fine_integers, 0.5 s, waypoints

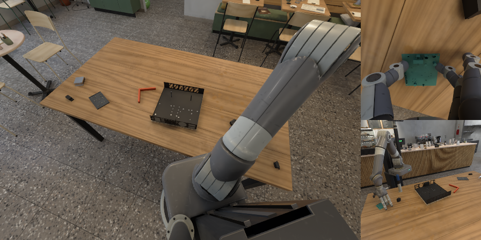R 266 -429 23, 0 -1 -100, 99 -15 0, 62, tips 0 -41 176, 30 101 174, 0 44 178, -30 101 174. Base. Head -15 58. Camera 6 139 800, 51 -14 -85, -26 -97 0
26586,-42944,2324,23785,20417,-59,6188,0,-4089,17570,3034,10109,17424,0,4430,17790,-3034,10109,17424,0,0,0,-2644,10138

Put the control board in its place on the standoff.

26690,-42871,3561,23817,20438,-107,4688,0,-3339,17394,3034,9910,17428,0,3286,17619,-3034,9909,17428,0,0,0,-2671,10142
